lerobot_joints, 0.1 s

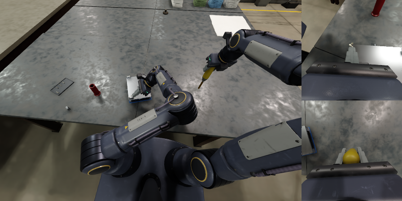R joints -13 13 -13 94 -15 51 -5, 521 -259 263, 38 7 -92, 16 -99 -1, 34. L joints -62 89 -74 86 19 78 105, 433 157 79, -28 68 -67, 95 31 -8, 0. Torso joints 453. Base. Camera 40 5 691, 51 6 -86, 11 -99 0
{"right_j1.pos": -12.7, "right_j2.pos": 13.2, "right_j3.pos": -13.4, "right_j4.pos": 94.4, "right_j5.pos": -15.2, "right_j6.pos": 50.5, "right_j7.pos": -5.4, "right_grip.pos": 31, "left_j1.pos": -61.9, "left_j2.pos": 88.8, "left_j3.pos": -73.5, "left_j4.pos": 86.0, "left_j5.pos": 19.0, "left_j6.pos": 78.4, "left_j7.pos": 104.9, "left_grip.pos": 0, "t1.pos": 453.3, "forward.pos": 0.0, "left.pos": 0.0, "turn_left.pos": 0.0}

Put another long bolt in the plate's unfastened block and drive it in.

{"right_j1.pos": -12.8, "right_j2.pos": 13.1, "right_j3.pos": -13.3, "right_j4.pos": 94.3, "right_j5.pos": -15.3, "right_j6.pos": 50.7, "right_j7.pos": -5.3, "right_grip.pos": 0, "left_j1.pos": -61.9, "left_j2.pos": 88.3, "left_j3.pos": -73.7, "left_j4.pos": 86.0, "left_j5.pos": 18.8, "left_j6.pos": 78.5, "left_j7.pos": 104.6, "left_grip.pos": 0, "t1.pos": 453.1, "forward.pos": 0.0, "left.pos": 0.0, "turn_left.pos": 0.0}
